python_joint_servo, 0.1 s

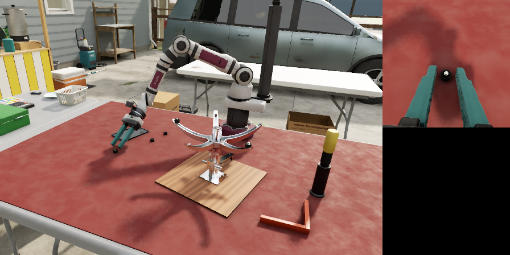R joints 63 60 95 94 50 17, 385 -414 34, 80 -15 -58, -18 -98 0, 29. Camera 1217 218 557, -86 -32 -40, -36 93 3
arm.servo_j([1.108, 1.049, 1.650, 1.634, 0.873, 0.296])
arm.gripper.move(0.029)

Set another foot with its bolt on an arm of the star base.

arm.servo_j([1.096, 1.078, 1.620, 1.651, 0.868, 0.293])
